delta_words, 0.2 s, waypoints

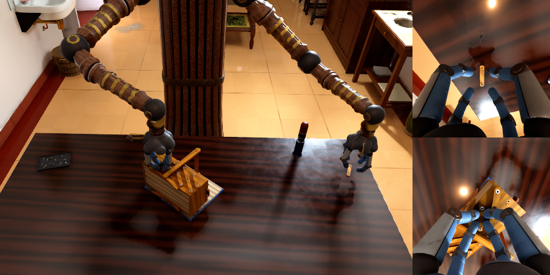R -170 1042 1011, 1 100 0, 70 -1 72, 19, tips 0 -19 179, 21 -1 179, 0 19 179, -20 1 180. L 706 1144 1134, 0 100 0, -93 0 -36, 58, tips 0 39 179, 38 0 179, 0 -39 179, -39 0 179. Base. Camera 1982, 1 66 75, 100 -2 0

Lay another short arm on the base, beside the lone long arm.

R up 3t500500499i500499501m500499500r501500499 L right 0 open 1t500500500i499500500m500500500r500500500 B500500500
